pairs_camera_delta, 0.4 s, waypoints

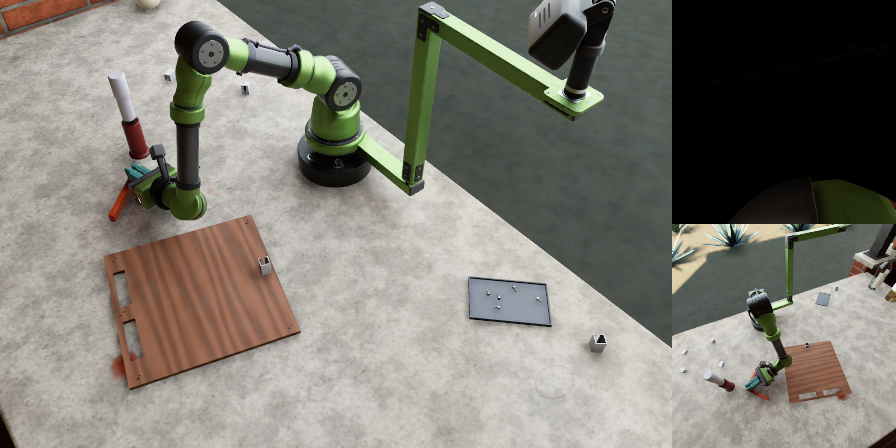R -439 -112 1368, -69 -34 64, -70 53 -48, 6. Camera 970, 0 -68 -74

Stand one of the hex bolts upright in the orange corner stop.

position x=-2 y=-1 z=+4 grip=-2
